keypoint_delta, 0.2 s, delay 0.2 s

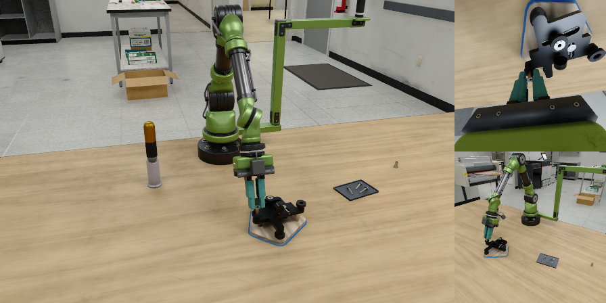R 75 558 823, 9 92 -39, 97 1 24, 15. Camera 1404, 0 45 89, 100 0 0

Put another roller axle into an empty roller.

R499507500514499503485499496
